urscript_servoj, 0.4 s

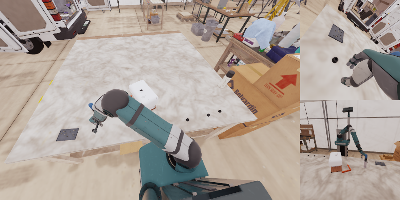R joints -55 54 95 -6 -3, 408 520 67, 3 -2 -100, 54 84 0, 40, tips 15 20 125, 24 74 126, 7 75 125. Torso joints 663. Base. Camera 13 161 846, 59 -10 -80, -17 -99 0
servoj([-0.9607, 0.9345, 1.6576, -0.1000, -0.0533])
rq_move(149)
set_thumb([0.015, 0.020, 0.125])
set_index([0.024, 0.074, 0.126])
set_middle([0.007, 0.075, 0.125])
set_torso([0.663])
set_base([0.000, 0.000, 0.0000])

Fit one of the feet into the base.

servoj([-1.0340, 1.0508, 1.4846, -0.0411, 0.0000])
rq_move(148)
set_thumb([0.015, 0.019, 0.125])
set_index([0.024, 0.075, 0.125])
set_base([0.000, 0.000, -0.0002])
